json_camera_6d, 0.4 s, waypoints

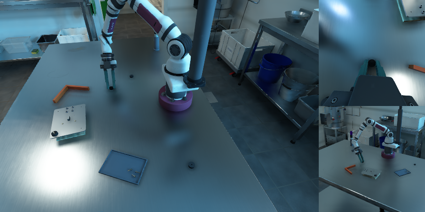R -266 -108 957, 5 96 26, -99 7 -7, 22. Camera 588, 0 -73 -68
{"arm": {"position": [-0.266, -0.108, 0.957], "rotation": [0.089, 0.255, -0.963, -0.995, 0.067, -0.075], "gripper": 0.022}}

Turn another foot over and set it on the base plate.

{"arm": {"position": [-0.267, -0.113, 0.953], "rotation": [0.078, 0.281, -0.957, -0.996, 0.070, -0.060], "gripper": 0.016}}
